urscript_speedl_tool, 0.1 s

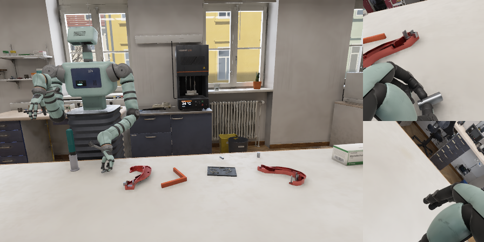R -747 195 1094, 0 100 0, 5 0 -100, 81, tips 13 -10 103, 18 89 104, 3 89 105. L -424 505 1056, -25 89 -38, -84 0 54, 1, tips 15 -29 90, 16 -49 91, 5 -38 55. Base. Camera 515, -1 22 98, 100 3 0

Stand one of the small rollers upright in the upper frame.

speedl(in_tool([0.000, 0.000, 0.000, 0.00, 0.00, 0.00]), a=5) # right
rq_move(0) # right
set_thumb([0.000, 0.000, 0.000]) # right
set_index([0.000, 0.000, 0.000]) # right
set_middle([0.000, 0.000, 0.000]) # right
speedl(in_tool([-0.003, -0.004, -0.005, 0.12, -0.12, 0.26]), a=5) # left
rq_move(254) # left
set_thumb([0.000, 0.000, 0.000]) # left
set_index([0.000, 0.000, 0.000]) # left
set_middle([0.000, 0.000, 0.000]) # left
set_base([0.000, 0.000, 0.00])
